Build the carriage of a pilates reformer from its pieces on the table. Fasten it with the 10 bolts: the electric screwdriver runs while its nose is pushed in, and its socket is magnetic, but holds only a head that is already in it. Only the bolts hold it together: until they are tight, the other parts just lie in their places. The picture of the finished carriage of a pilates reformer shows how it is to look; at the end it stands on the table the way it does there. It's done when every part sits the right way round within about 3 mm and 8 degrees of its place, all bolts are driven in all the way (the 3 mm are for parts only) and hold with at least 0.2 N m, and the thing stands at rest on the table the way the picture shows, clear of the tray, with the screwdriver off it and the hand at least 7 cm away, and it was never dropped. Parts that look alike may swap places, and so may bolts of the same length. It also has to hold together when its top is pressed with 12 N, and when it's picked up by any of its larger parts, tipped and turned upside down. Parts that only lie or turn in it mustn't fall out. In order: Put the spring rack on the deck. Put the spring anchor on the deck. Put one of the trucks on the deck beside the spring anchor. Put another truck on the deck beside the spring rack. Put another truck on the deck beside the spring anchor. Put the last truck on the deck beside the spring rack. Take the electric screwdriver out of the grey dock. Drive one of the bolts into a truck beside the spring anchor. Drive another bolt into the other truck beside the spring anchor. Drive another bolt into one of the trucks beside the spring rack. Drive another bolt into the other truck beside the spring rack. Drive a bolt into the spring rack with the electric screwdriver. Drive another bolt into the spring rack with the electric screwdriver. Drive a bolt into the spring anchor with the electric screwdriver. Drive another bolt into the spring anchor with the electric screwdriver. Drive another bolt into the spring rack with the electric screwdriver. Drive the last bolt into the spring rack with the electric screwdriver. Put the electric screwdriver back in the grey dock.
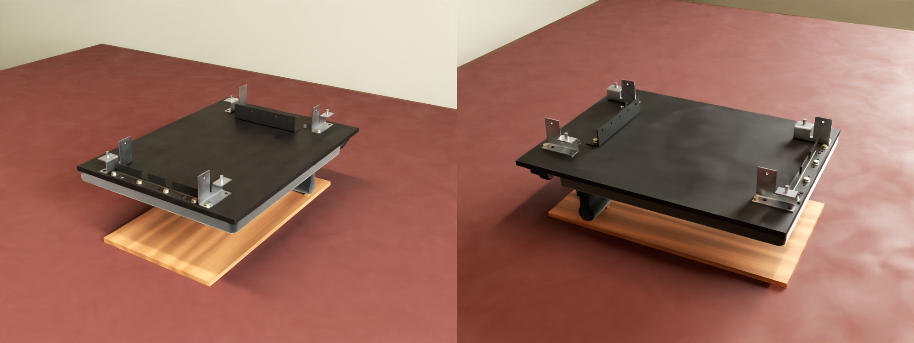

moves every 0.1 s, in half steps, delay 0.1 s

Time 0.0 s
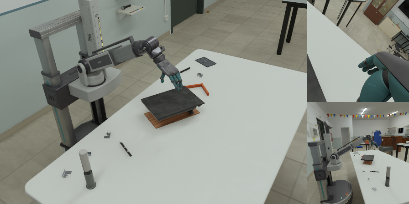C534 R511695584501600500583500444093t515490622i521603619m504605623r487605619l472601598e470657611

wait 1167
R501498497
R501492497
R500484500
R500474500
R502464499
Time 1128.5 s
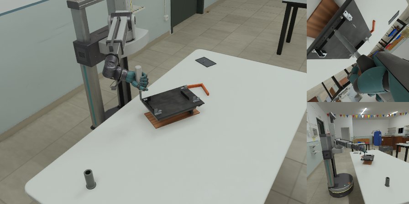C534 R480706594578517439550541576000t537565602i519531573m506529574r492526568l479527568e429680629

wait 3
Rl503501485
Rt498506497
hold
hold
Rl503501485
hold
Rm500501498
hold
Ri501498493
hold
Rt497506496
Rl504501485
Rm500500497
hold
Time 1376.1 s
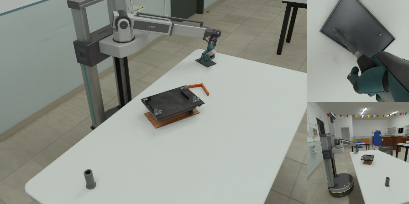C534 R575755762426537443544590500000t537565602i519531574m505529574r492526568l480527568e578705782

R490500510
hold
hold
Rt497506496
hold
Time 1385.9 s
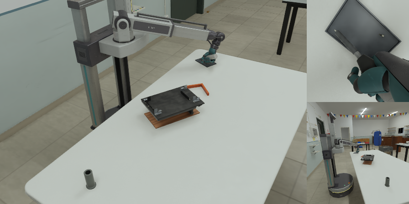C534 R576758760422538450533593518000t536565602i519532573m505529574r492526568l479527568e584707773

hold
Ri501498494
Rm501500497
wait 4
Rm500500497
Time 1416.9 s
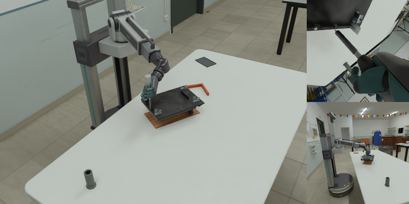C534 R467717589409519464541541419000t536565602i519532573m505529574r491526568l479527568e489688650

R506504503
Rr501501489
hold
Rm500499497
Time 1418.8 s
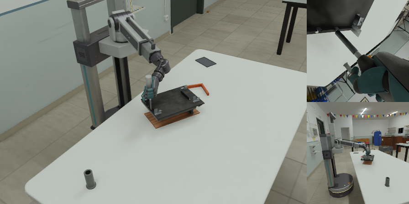C534 R467718590409519464541541419000t536565602i519531574m505529574r492526568l479527568e490688650

R501506502t498506497
R502506499l503501485
R502506499
R502508499
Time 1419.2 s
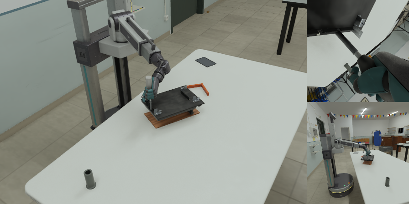C534 R467719590409520464541541418000t537565602i519532573m505529574r492526568l479527568e490690650

hold
hold
R502504499
Rt497505497l504501485
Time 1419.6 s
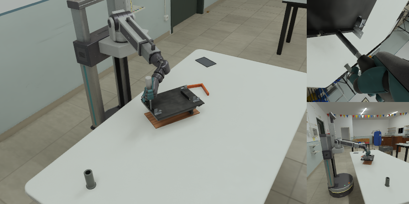C534 R467720590409520464541541419000t537565602i519532573m505529574r492526568l479527568e490690650

R503506501
Ri501498494
Rr500501489
R502504499
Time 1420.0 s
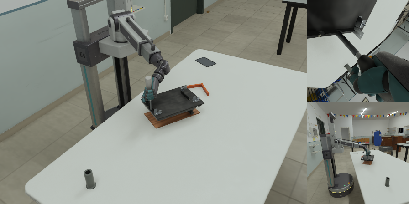C534 R467720590409521465541541419000t536565602i519531573m505529574r492526568l479527568e490690650

R502506499
hold
hold
hold
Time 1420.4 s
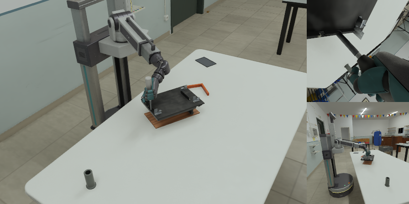C534 R467721590409521464541541419000t536565602i519531574m505529574r492526568l479527568e490690650

hold
R503506501
hold
hold
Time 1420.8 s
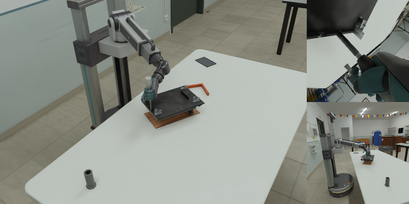C534 R467721590409521464541541419000t536565602i519531574m505529574r492526568l479527568e490690650

R502506499m501501498
Rl503501485
Rt498505497r500502489
hold
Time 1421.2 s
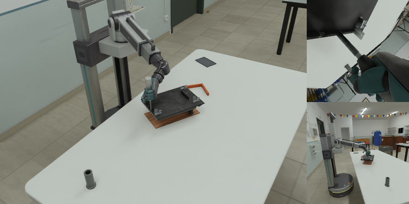C534 R467721590409521465541541419000t536565602i519531574m506529574r492526568l479527568e490691650

R502506499
hold
Rm500500497
R503506501
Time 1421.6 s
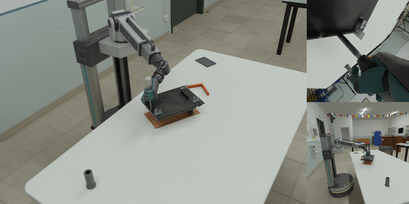C534 R467721590409521464541541419000t536565602i519531574m506529574r491526568l479527568e490691650

hold
hold
R502506499m500499497
hold
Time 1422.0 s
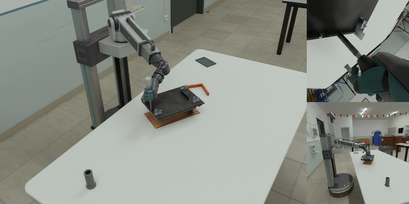C534 R467721590409521464541541419000t536565602i519531574m506529574r491526568l479527568e490691650

Ri501499493
R502508499
hold
R503506501
hold
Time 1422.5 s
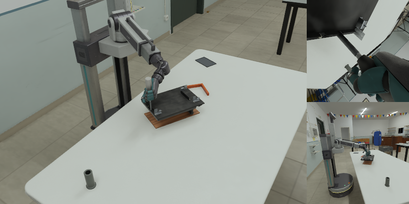C534 R467721590409521464541541419000t536565602i519531574m506529574r491526568l479527568e490691650

hold
Rr501501489
R502508499
hold
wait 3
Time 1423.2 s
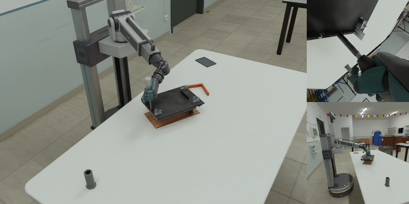C534 R467721590409521464541541419000t536565602i519531573m506529574r492526568l479527568e490691650

hold
hold
hold
Rr501501488
hold
Rl504502486
hold
hold
hold
Rm500500498
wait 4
Rl503501486
Rr500501489
hold
hold
hold
R503506501
R503502501
R502500499
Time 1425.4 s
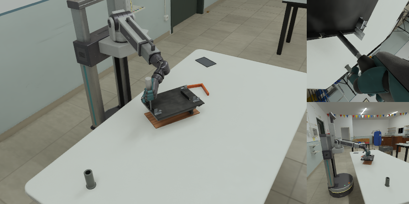C534 R467721590409521464541541419000t536565602i519531574m505529574r491526568l479527568e490691650

R502498499
R503496501
R503496501
R502494499i500498493
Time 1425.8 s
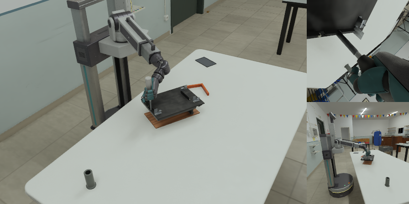C534 R467720590409521465541541419000t536565602i519532573m506529574r492526568l479527568e490690650

R502492499t498505497
R502488499
R500488500
R499484498
